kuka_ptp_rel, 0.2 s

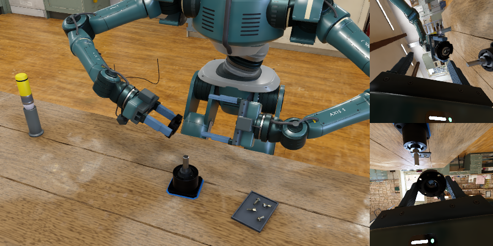R joints 63 54 -83 105 -45 38 -86, 426 -57 159, 0 92 -40, -98 -7 -16, 68. L joints 57 54 -83 105 -6 40 127, 406 42 200, 0 -100 0, 50 0 -87, 86. Torso joints 376. Base. Camera 1140 262 676, -78 -31 -55, -37 93 1

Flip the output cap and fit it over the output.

R: PTP_REL {A1 -5.80, A2 -0.58, A3 5.33, A4 0.37, A5 5.18, A6 -0.28, A7 -10.91}
R: GRIP(55.2)
L: PTP_REL {A1 0.08, A2 0.04, A3 0.00, A4 0.08, A5 0.00, A6 -0.03, A7 0.08}
